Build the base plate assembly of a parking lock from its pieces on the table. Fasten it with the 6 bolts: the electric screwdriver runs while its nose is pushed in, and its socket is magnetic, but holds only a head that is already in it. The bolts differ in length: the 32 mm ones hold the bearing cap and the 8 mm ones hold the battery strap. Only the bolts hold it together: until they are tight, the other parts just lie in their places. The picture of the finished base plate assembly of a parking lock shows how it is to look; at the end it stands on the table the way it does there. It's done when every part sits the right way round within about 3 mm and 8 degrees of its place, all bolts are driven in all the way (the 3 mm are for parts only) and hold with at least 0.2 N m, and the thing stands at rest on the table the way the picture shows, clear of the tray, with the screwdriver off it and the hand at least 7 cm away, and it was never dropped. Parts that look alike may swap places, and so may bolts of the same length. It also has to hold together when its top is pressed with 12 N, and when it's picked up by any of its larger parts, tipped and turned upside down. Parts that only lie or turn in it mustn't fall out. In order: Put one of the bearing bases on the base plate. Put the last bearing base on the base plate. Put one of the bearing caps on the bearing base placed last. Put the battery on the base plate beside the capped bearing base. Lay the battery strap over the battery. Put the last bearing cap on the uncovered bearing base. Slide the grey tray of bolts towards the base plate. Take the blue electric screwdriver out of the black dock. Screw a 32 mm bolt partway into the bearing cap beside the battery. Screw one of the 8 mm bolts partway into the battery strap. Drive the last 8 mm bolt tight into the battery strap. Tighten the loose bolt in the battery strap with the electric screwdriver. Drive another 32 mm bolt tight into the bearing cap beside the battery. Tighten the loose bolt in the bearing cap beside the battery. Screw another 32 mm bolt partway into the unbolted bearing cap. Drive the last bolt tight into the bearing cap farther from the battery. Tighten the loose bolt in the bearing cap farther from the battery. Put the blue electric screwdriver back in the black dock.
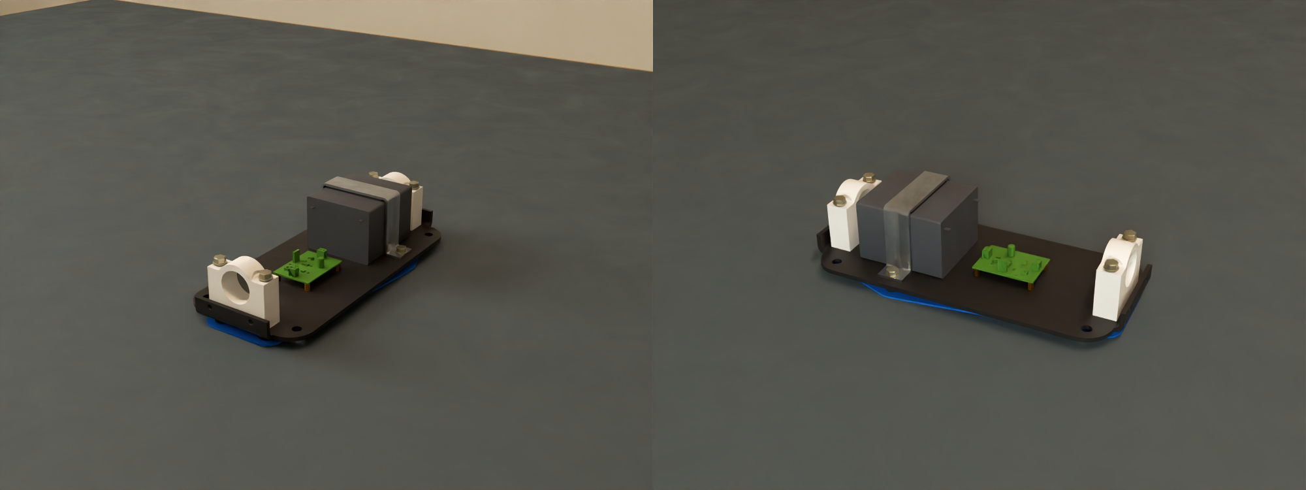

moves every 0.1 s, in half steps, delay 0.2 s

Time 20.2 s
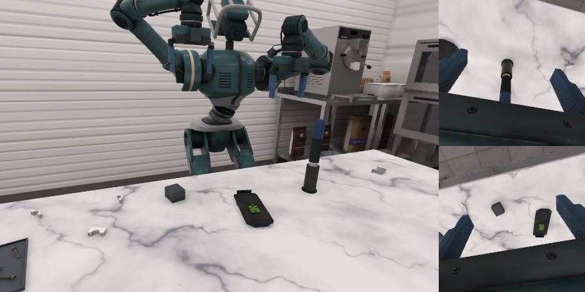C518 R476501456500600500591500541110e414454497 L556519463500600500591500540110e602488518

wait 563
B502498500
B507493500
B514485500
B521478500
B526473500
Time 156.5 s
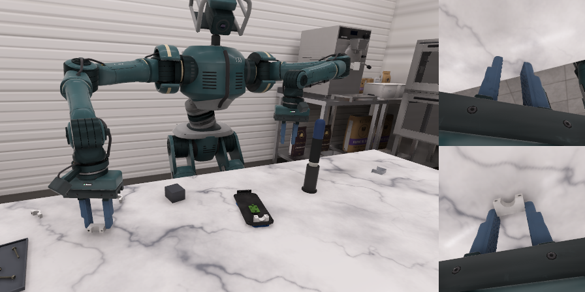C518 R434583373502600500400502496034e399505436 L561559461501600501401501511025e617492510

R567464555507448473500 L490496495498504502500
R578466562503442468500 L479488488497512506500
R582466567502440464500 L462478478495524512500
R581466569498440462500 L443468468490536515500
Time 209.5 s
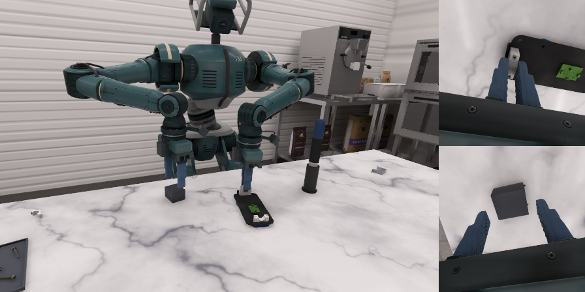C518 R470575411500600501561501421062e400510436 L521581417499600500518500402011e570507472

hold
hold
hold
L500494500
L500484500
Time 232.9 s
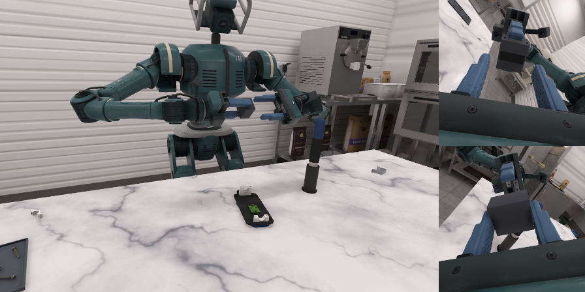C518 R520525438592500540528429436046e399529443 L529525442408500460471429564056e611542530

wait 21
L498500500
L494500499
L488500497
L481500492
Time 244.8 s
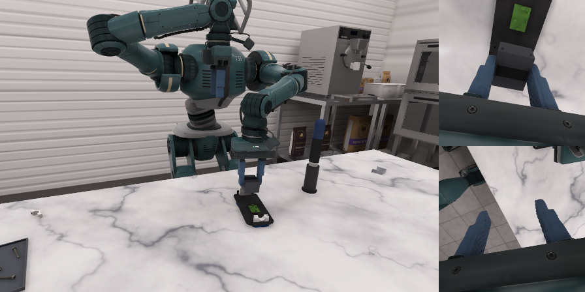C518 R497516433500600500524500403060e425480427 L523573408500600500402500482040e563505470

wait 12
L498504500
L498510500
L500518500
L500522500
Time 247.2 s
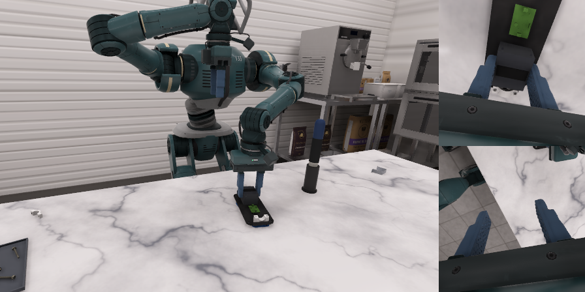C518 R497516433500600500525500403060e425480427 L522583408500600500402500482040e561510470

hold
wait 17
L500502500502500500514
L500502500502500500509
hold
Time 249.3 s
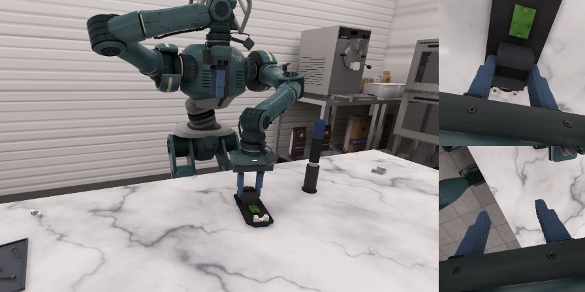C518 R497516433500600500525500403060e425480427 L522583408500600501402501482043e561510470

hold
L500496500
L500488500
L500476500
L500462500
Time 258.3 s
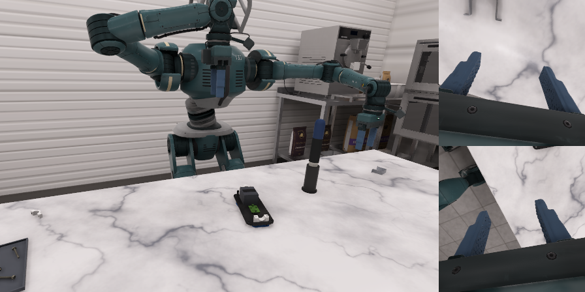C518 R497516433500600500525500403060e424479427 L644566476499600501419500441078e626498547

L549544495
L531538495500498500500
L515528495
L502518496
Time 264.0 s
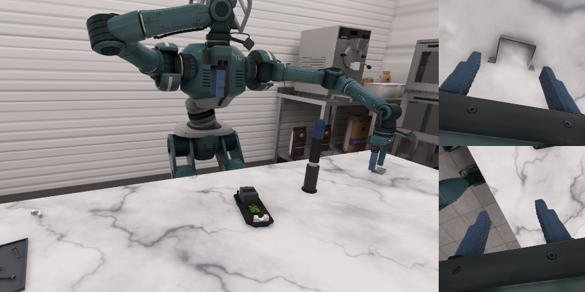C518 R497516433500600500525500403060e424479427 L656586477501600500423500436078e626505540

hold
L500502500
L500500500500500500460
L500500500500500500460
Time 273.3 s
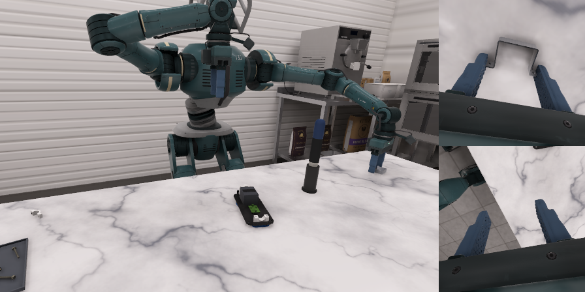C518 R497516433500600500525500403060e425479427 L656587476500600500423500436063e626505540

L447460487491520507500
L426468480489530509500e501484526
L412470477487536511500
L402472476483538512500
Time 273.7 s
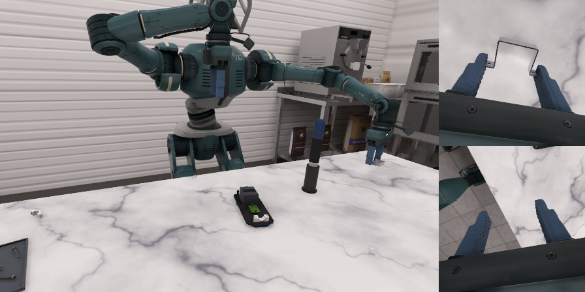C518 R497516433500600500525500403060e425479427 L647578474496600495416495446063e626501546

L400474474481538512500
L400474474481536510500
L400474472481536508500
R506504501502498498500 L400476472479538508500
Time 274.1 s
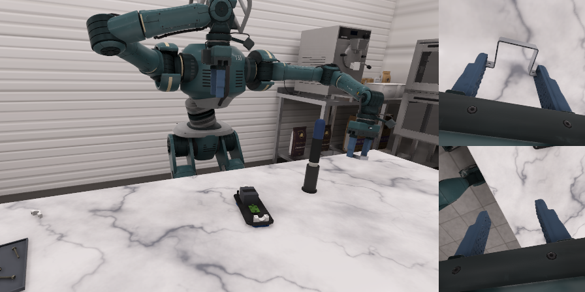C518 R497516433500600500524500403060e425479427 L625571469486598485405482474063e626500550

R516508504507494493500 L400474472477538508500
R532516505512488485500 L398472474477536506500e501494494
R549526509519480476500 L398472476475534506500
R565534513523474468500 L398472474473534505500
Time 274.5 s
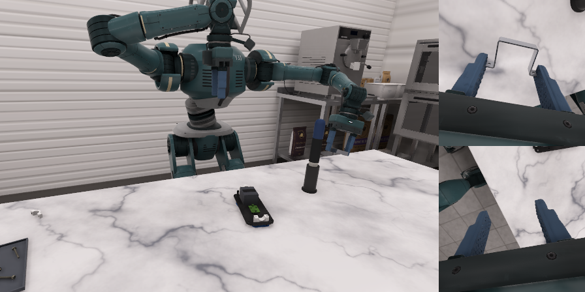C518 R499517434503600502527502404060e425480426 L606567464476594476403476501063e626501550

R577536514528470461500 L400472474474536503500
R583536515527468454500 L402470474474534501500
R583538515525470452500 L402472476472532501500e501496470
R581536516523472454500 L400472476470532501500
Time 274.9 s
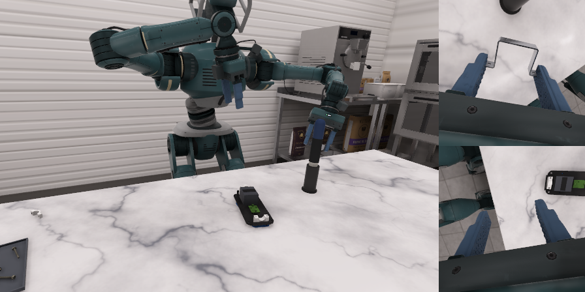C518 R513523436523595522546509411060e427490424 L583560458466588466408476532063e626500547

R573534515518476458500 L400470476470532499500
R561532516513484467500 L404472478470530499500
R543530516508490479500 L412474479472526499500
R527524515503496488500 L429478483476520498500e494498457
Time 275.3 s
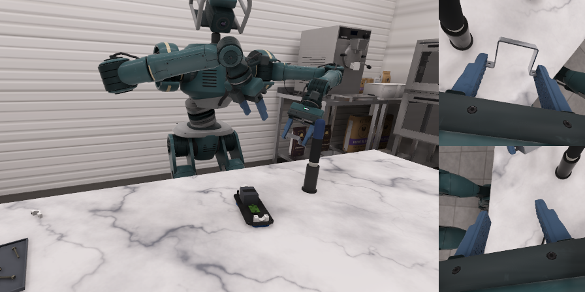C518 R530531439546577544566504425060e432506423 L561554453456579458419487558063e626500539

R515516510e506506501 L451484487484514498500
R508508505 L473490493492508501500
R502502502500500500500
L500502500498500500500
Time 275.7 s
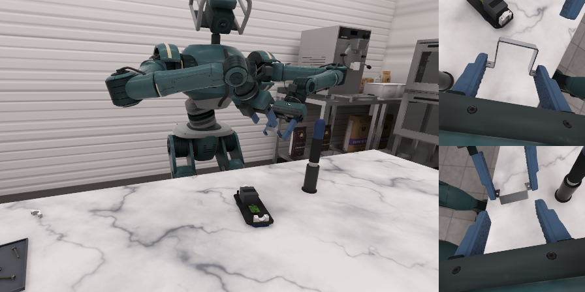C518 R537537442551571549569499428060e435511423 L544549449450572452430499572063e624499529

hold
hold
hold
hold
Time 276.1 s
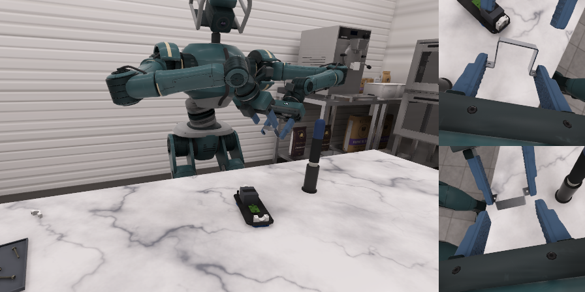C518 R537537442551571549569500428060e435512423 L544549449449571451431500572063e624500529

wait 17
R502502502
R506506505
R509512511
R513518515
R514522518
R516522516
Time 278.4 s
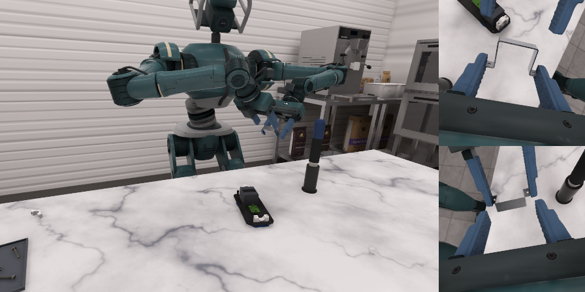C518 R538538443551571549569500428060e436512423 L544549449449571451431500572063e624500529

R515516514
R509512509
R504508504
hold
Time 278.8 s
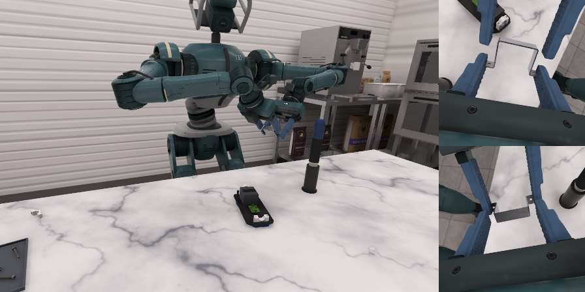C518 R541543447551571549569500428060e439514424 L544549449449571451431500572063e624500529

hold
R500500500500500500460
R500500500500500500460
R500500500500500500460
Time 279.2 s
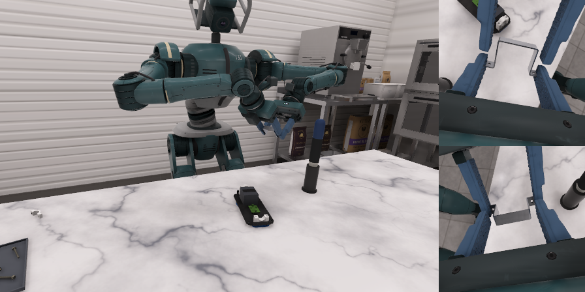C518 R542544448551571549569500428060e439515424 L544549449449571451431500572063e624500529

R500498500500500500460
R500498500500500500490
R500500500500500500490
R500500500502500500490
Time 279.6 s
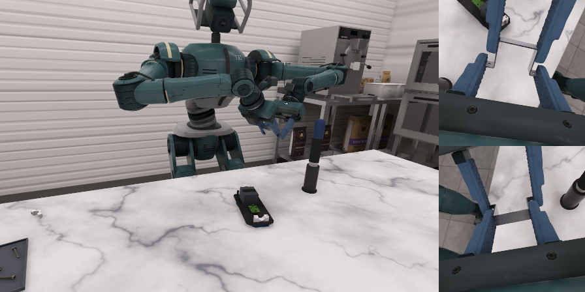C518 R542544447551571549569500428043e439515424 L544549449449571451431500572063e624500529

hold
hold
R500498500500500500500
hold
hold
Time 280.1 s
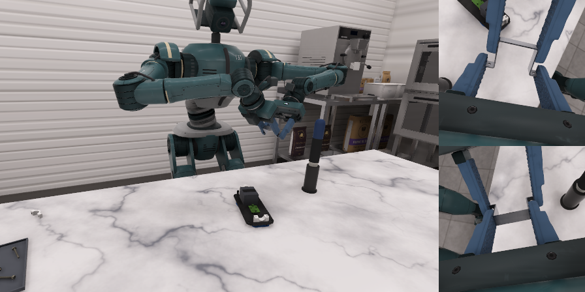C518 R542544447551571549569500428043e439515424 L544549449449571451431500572063e624500529

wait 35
L500500500500500500514
hold
R500500500
hold
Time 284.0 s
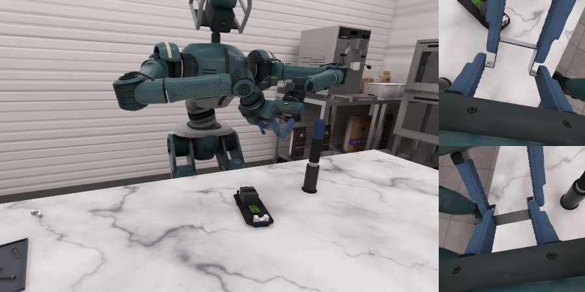C518 R542544447551571549569500428043e440515424 L544549449449571451431500572071e624500529

hold
L502496502
L505490507
L515480514
L520472520502500498500
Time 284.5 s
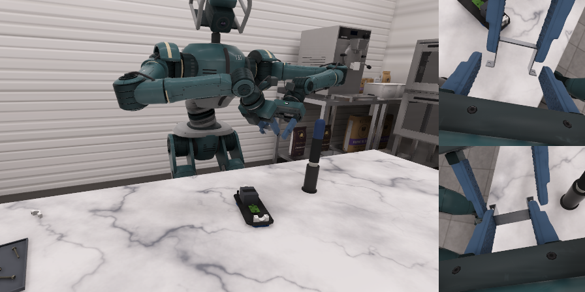C518 R542544447551571549569500428043e440515424 L544548450449571451431500572077e624499530

R496498498498500500500 L524474523508496497500
R493496491496498500500 L528484523515490495500
R486500476488490501500 L526504519527482493500
R480510462478482504500 L524520517537476488500
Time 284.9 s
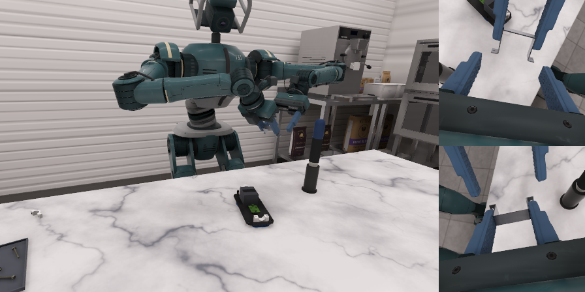C518 R541543447551571548569499428043e439515424 L549543454452574453429498570077e625497535

R473526447465472506500 L523534514544470484500
R470538437455462507500 L523540512546464481500
R469546432453456511500 L523540512544462478500
R467548428452454513500 L523538512541460476500
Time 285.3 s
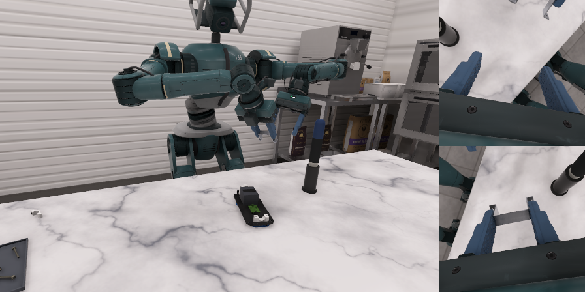C518 R536548436539584538583486447043e440511423 L555549458471591471413488548077e624493527

R467546428456452516500 L521534512537462476500
R467544428458450520500 L519530512533466475500e474482441
R467546430462450520500 L515522510524474480500
R470546437468454521500 L510512505513484487500
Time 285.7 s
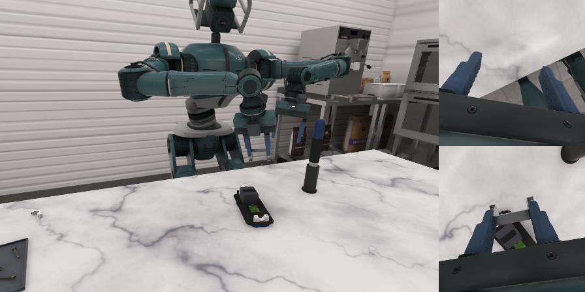C518 R528559420517597517598486486043e445508422 L560557461494600494402495519077e618490514

R477542451474464517500 L506506503507492493500
R485538466483474512500
R492530481491486507500
R499522494
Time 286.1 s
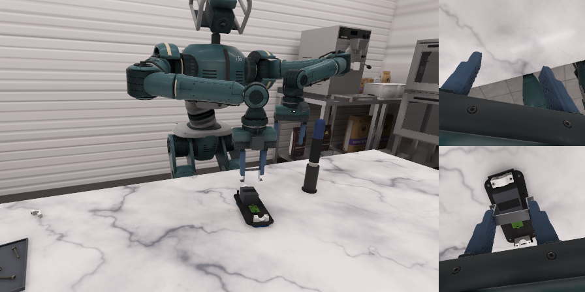C518 R523567409502600502599498514043e448507422 L561559461501600501401501510077e616489510

hold
hold
hold
hold
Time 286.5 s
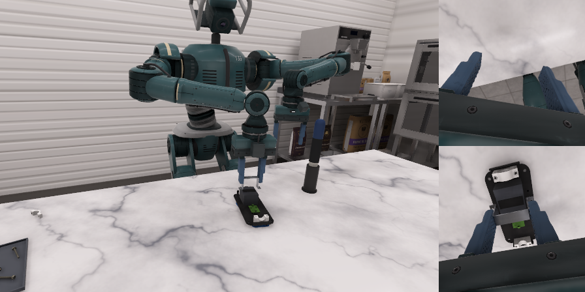C518 R523571408500600499598500518043e449509423 L561559461501600501401501511077e616489510

hold
hold
hold
hold
R500502500
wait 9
R500502500
R500506500
R498512502
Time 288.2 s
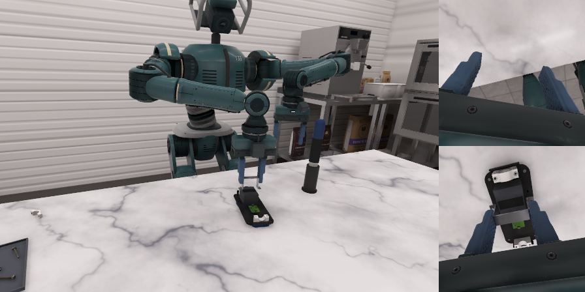C518 R523572408500600499598500518043e449509423 L561559461501600501401501511077e616489510

R498520502
R500526500
R502528500
R500524500
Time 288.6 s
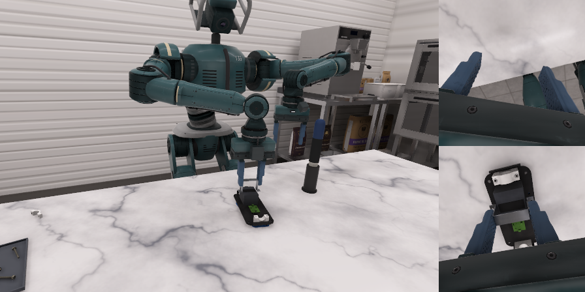C518 R522574408500600499598500518043e449510423 L561559461501600501401501511077e616489510

R500520500
R500514500
R500510500
R500506500
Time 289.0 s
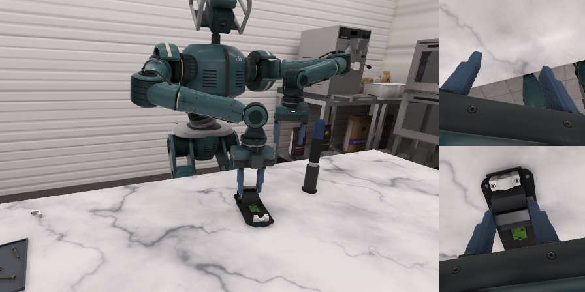C518 R523580408500600500598500518043e450513423 L561559461501600501401501511077e616489510

R500504500
R498504500
hold
hold
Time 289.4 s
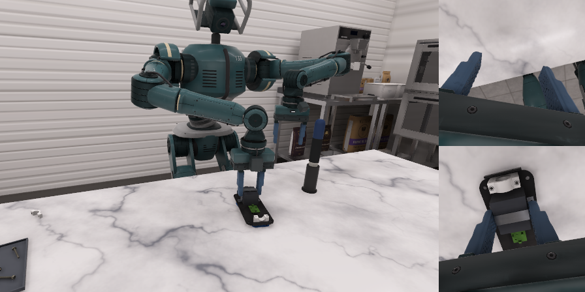C518 R523581408500600499598500518043e450513423 L561559461501600501401501511077e616489510

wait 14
R500500500
R500498500
R500496500
hold
R500498498
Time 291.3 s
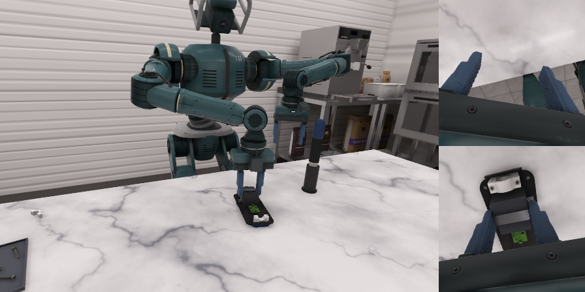C518 R523581408500600499598500518043e450513423 L561559461501600501401501511077e616489510

R498502498
R500504500
R500504500
R500502500
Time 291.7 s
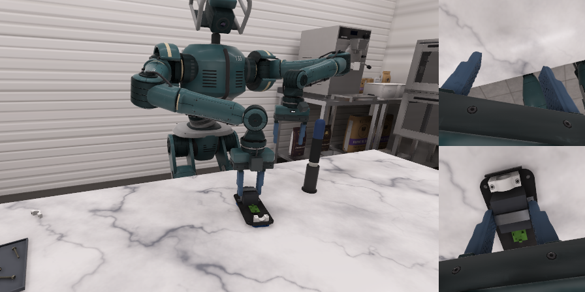C518 R522581408500600499598500518043e450513423 L561559461501600501401501511077e616489510

hold
hold
hold
hold
R500502500
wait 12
R500502500500500500514
R500502500500500500511
hold
hold
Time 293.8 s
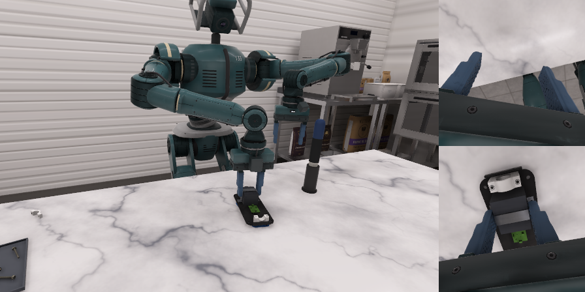C518 R522581408500600500598500518050e450514423 L561559461501600501401501511077e616489510

R500498500
R500490500
R500480500
R500466500
